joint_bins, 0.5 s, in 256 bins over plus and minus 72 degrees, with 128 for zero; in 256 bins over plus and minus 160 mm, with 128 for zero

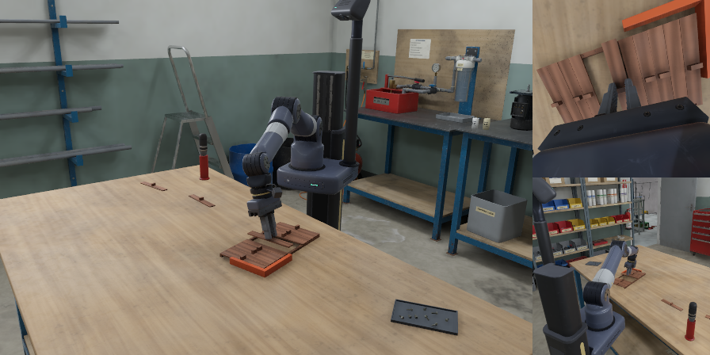R joints -10 74 31 15 71 -75, 719 173 48, 4 26 -97, 99 -16 0, 17. Torso joints 455. Base. Camera 1920 819 660, -84 -46 -30, -48 88 0

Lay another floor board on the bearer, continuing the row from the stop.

128 131 125 129 131 127 27 128 128 128 128
